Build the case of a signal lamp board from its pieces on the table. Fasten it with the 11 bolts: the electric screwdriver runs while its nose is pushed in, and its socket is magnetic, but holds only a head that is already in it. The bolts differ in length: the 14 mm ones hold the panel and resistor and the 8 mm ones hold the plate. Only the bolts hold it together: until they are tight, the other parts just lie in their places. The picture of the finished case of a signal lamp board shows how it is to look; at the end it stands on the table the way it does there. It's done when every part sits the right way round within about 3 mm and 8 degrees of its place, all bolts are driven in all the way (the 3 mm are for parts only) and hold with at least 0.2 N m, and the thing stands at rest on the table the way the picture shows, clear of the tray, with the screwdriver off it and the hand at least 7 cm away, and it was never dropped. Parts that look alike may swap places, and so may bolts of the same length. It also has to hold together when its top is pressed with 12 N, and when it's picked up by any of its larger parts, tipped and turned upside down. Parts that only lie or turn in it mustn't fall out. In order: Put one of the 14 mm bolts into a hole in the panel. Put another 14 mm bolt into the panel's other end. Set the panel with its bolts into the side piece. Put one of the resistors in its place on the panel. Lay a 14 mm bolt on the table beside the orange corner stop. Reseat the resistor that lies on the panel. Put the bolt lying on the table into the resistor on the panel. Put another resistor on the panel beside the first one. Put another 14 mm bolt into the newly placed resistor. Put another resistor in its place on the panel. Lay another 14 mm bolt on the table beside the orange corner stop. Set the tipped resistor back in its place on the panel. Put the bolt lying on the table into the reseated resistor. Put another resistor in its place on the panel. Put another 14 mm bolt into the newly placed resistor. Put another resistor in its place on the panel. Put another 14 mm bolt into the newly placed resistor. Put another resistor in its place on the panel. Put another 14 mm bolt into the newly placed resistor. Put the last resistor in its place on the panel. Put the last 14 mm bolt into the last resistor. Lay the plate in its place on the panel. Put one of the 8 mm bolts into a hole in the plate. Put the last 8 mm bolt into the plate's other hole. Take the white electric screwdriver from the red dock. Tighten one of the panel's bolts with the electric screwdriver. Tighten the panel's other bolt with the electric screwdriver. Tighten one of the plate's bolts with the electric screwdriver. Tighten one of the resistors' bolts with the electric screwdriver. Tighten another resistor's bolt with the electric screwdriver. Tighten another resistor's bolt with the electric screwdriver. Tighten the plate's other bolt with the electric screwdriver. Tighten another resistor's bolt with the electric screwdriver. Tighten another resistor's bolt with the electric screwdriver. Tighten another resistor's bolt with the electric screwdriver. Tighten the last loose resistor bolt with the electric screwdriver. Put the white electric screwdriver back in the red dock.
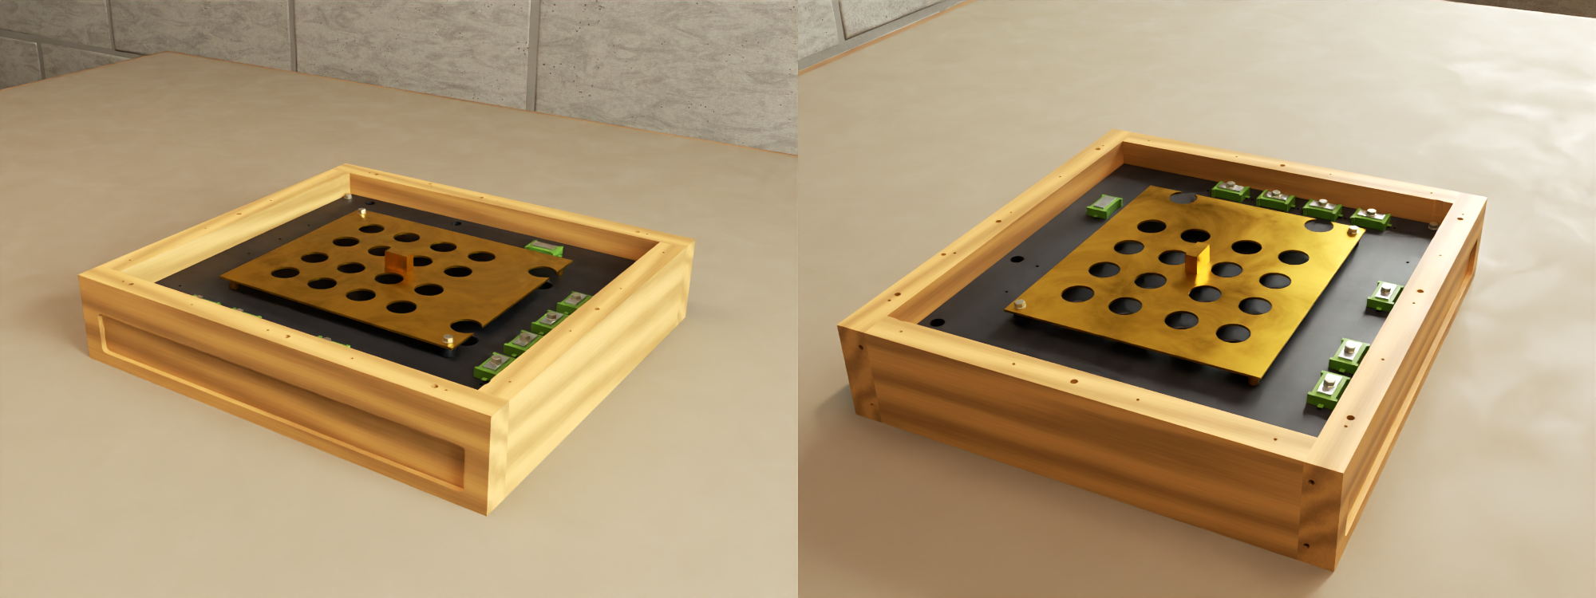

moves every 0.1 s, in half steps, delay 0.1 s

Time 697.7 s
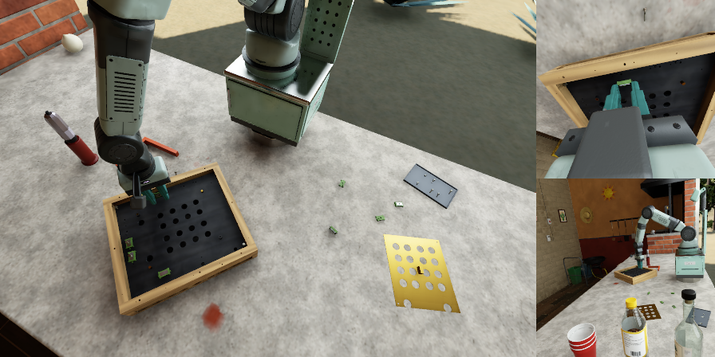C557 R439646324502600498590499543022e470516347

R504498493464500482500
R504498493464500482500
R503498494462500482500
R503498494462498482500
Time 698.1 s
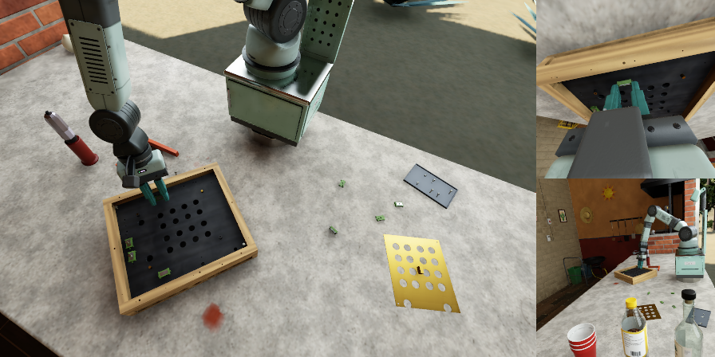C557 R440646323514595472590499543022e448516368

R504498493462498482500
R504498493464500482500
R503498494470500485500
R501500496476500488500
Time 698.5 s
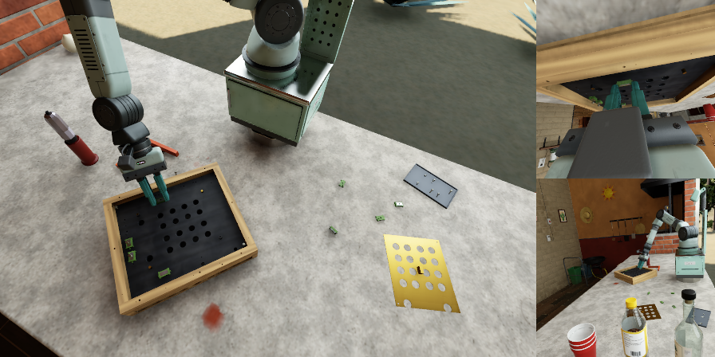C557 R440645322526581448590500544022e428528395

R501502499483500492500
hold
R500500500496500499500
hold
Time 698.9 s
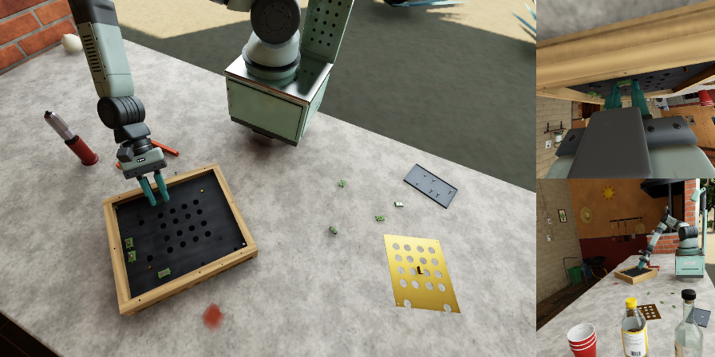C557 R441645321530572438590500544022e423537406

hold
hold
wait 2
R500504500
R500506500
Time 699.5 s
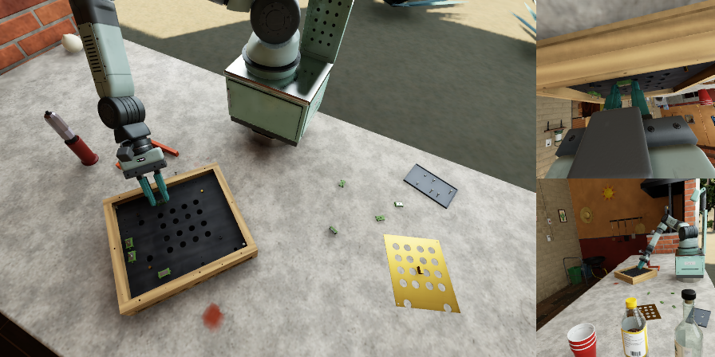C557 R440645321531572437590500544022e423538407

R500506500
R500506500
R500506500
R500506500
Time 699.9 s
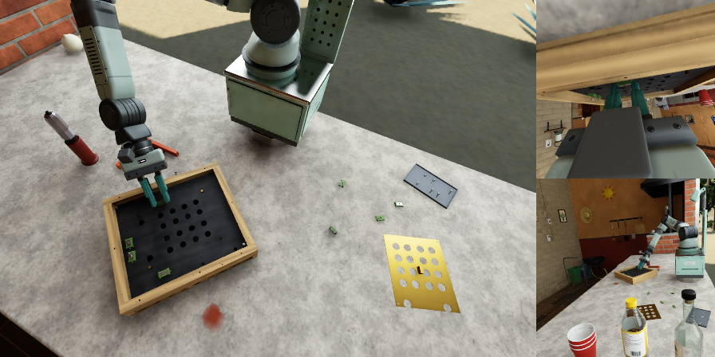C557 R441647321531572437590500544022e422540407

R500504500
R500504500
R500504500
R500500500
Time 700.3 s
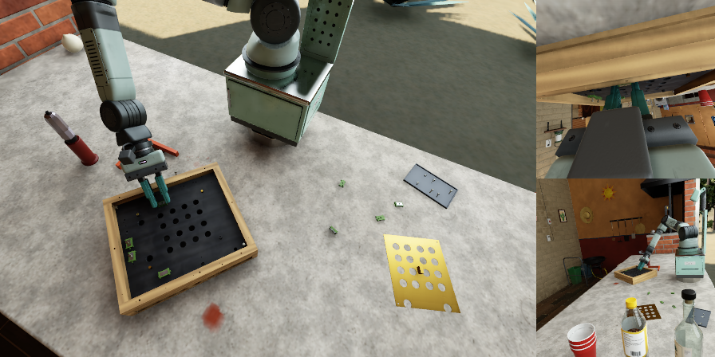C557 R441647321531571437590500544022e422541407

hold
hold
hold
hold
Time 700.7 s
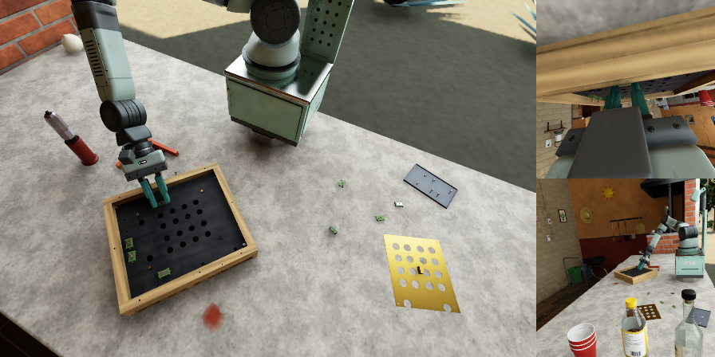C557 R440647321531572437590500544022e422541407

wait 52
R500500500500500500515
R500500500501500501511
hold
hold
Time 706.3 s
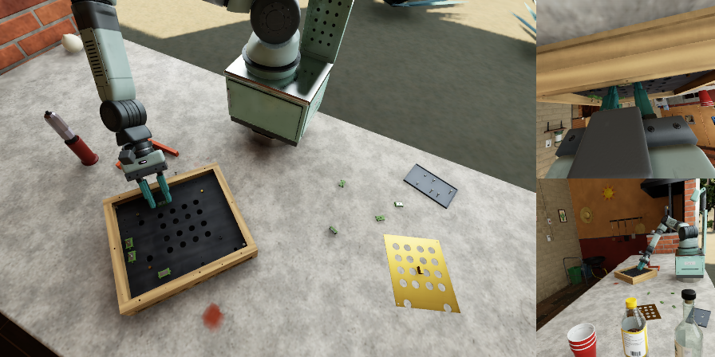C557 R441647321530572437590500544037e422540407

hold
hold
R500496500
R500484500
R501476501504500501500
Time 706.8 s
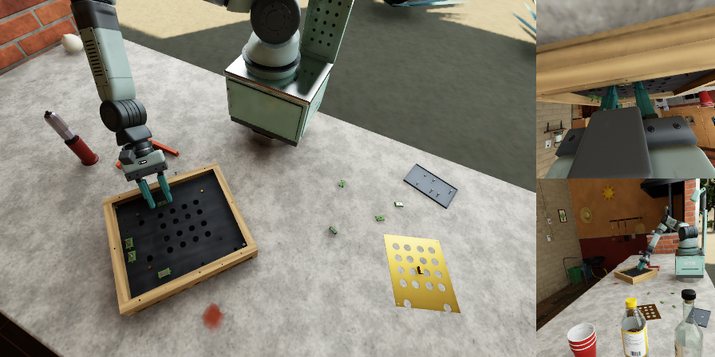C557 R441647321530572438590500544033e422540407

R501480501521500510500
R503486500537500516500
R501494499544500520500e594400351
R499498499547500523500e612422347
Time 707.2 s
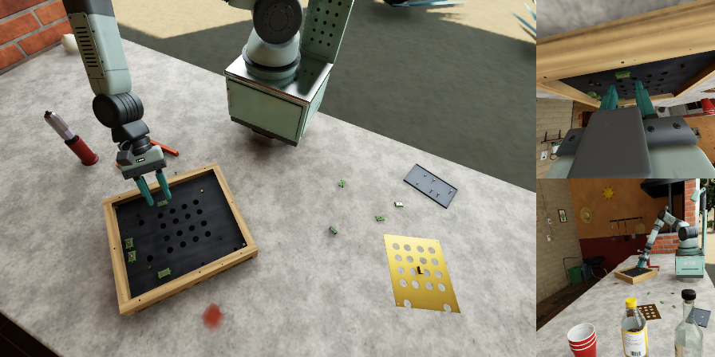C557 R441643321525582449590500544033e430525393

R497500500547500523500
R499502501547500523500e631470362
R499502499543500522500
R497502500533500518500
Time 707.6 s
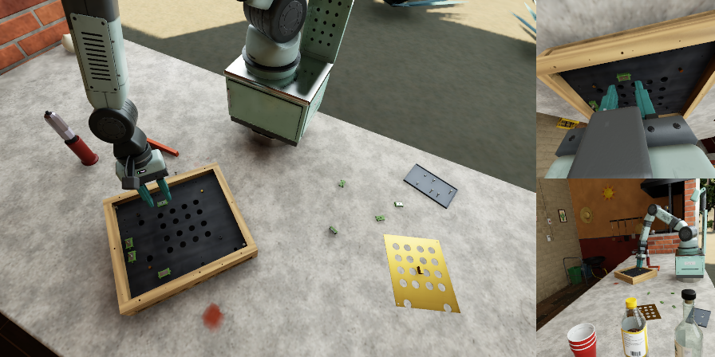C557 R441643321510598481590499544033e455513362

R499504501523500514500
R499504501514500508500
R500502500507498504500
hold
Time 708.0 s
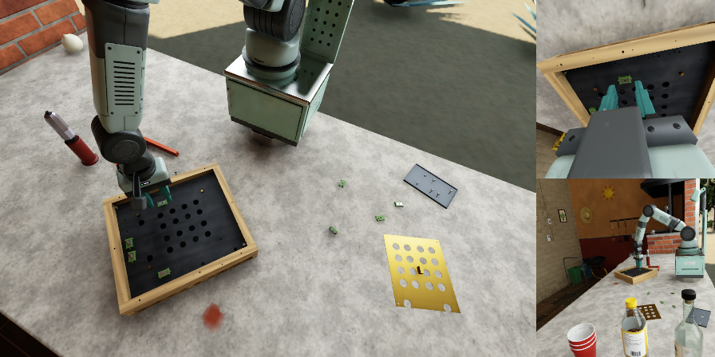C557 R440643321500600499590500544033e471514348

hold
hold
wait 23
R500504500500502500500
R500508500
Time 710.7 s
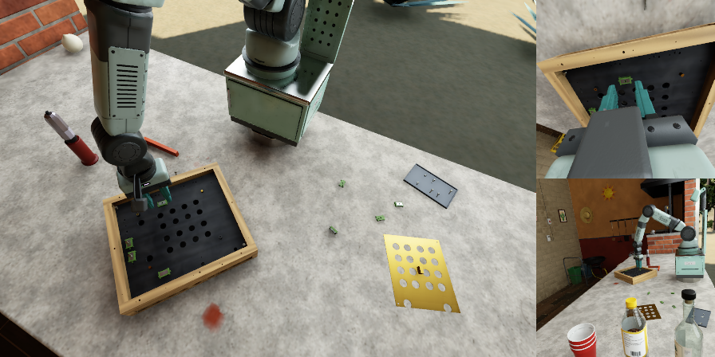C557 R440644321500600500590500544033e472514347

R500510500
R500510500
R500510500
R500512500500502500500
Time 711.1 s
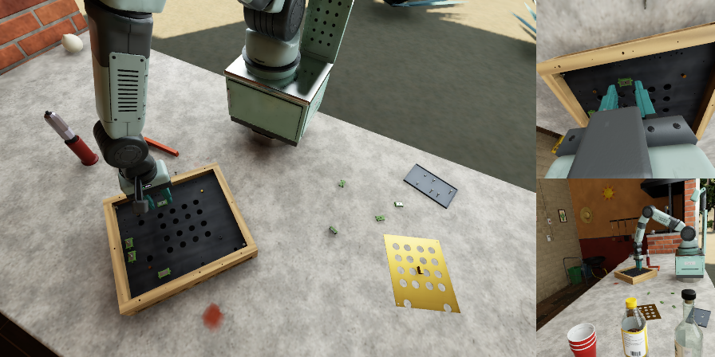C557 R440646321500600500590500544033e471516346

R500510500
R500510500
R500508500
R500506500
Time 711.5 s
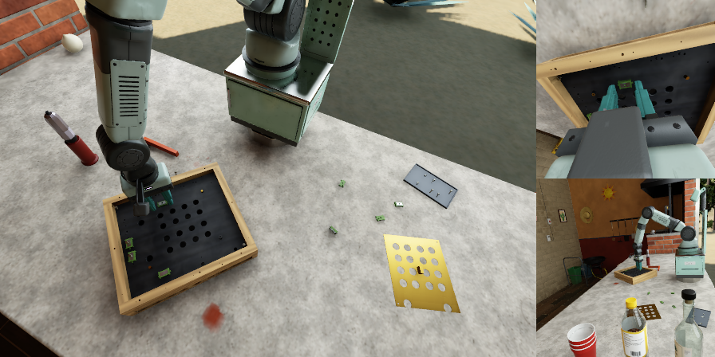C557 R440648321500600500590500543033e470517346

R500506500
R500506500
R500504500
R500504500
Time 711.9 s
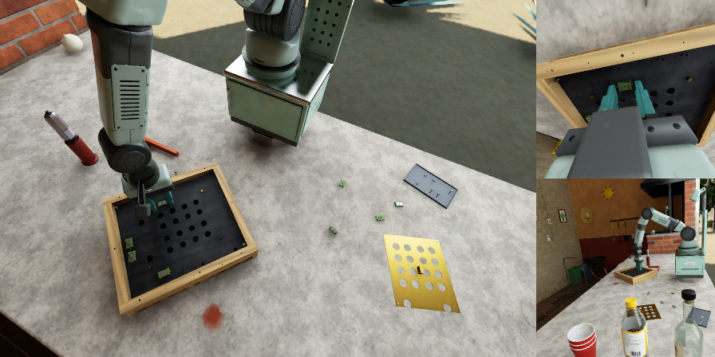C557 R441649321500600500590500543033e470518345

R500506500
R500506500
R500504500
R500504500
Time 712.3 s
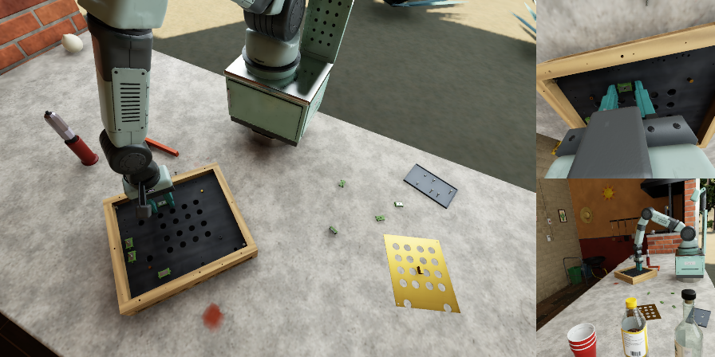C557 R441650321500600500590500543033e470519345

R500506500
R500500500
hold
hold
hold
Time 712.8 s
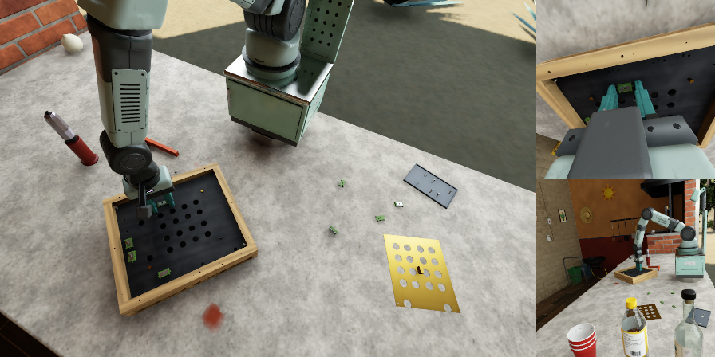C557 R441651321500600500590500543033e469519345

hold
hold
hold
R500498500
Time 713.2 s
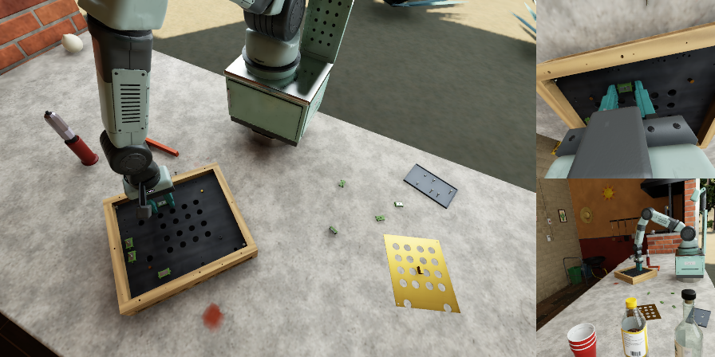C557 R441651321500600500590500543033e469519345

R500496500500502500494
hold
hold
R500500500500500500494
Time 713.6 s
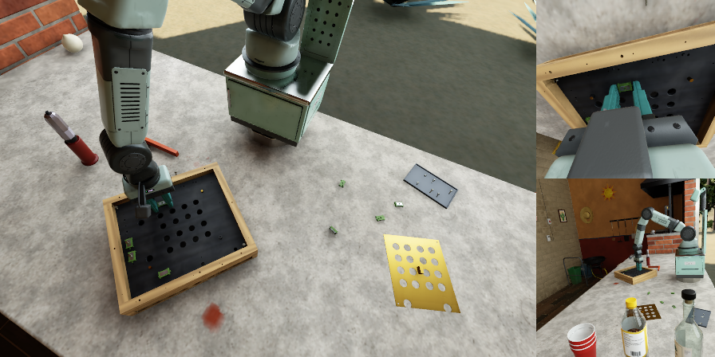C557 R441650321500600500591500542027e470519345

hold
R500500500500500500494
hold
hold
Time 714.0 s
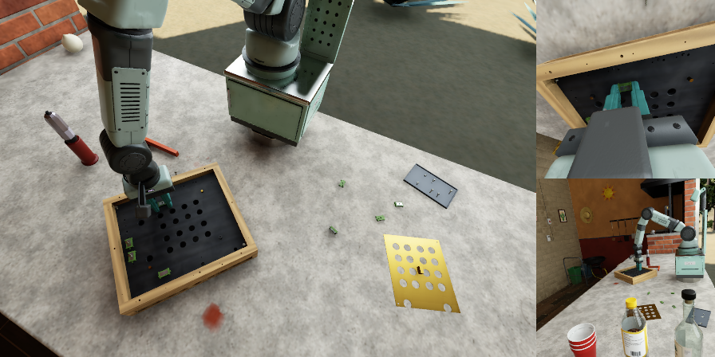C557 R441650321500600500591500542022e470519345

hold
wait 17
R499496501
R499486501
R500476500
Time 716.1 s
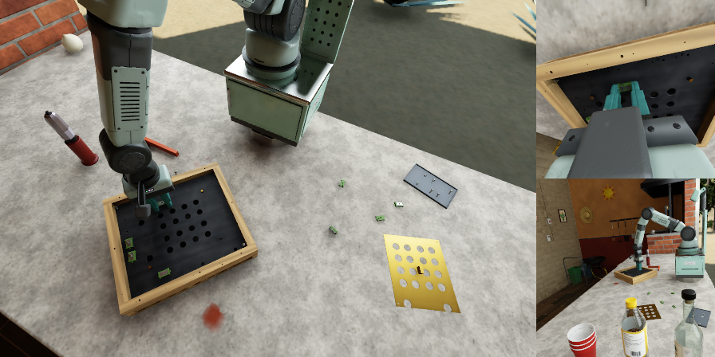C557 R440649321500600500591500542022e470519345

R500470500
R497470506500498500500
R488480521
R481494529501498499500
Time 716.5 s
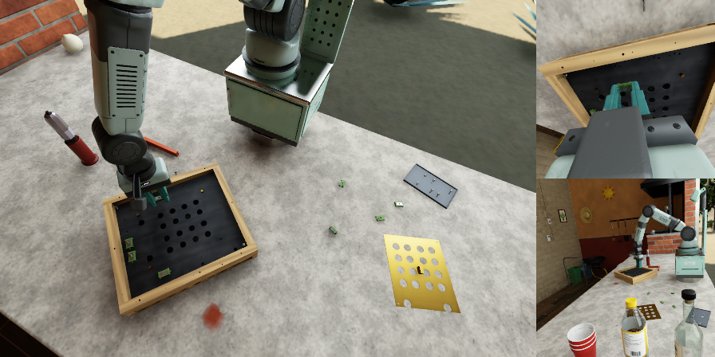C557 R440643322500600500590501543022e472514347

R485502521501498499500
R492504514
R494502509
hold
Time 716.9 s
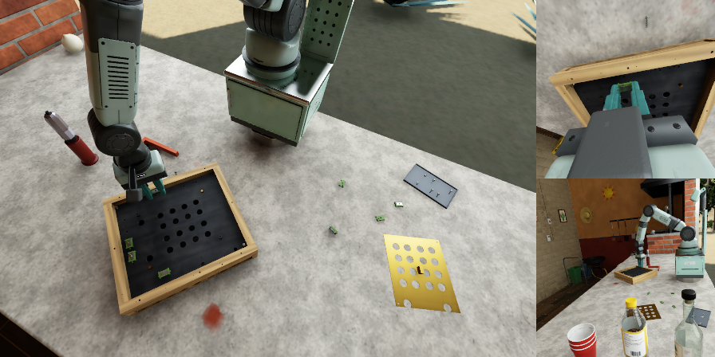C557 R437644327500600500590500544022e469513350

R500500500
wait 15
R500502500
R499506501
R500510503
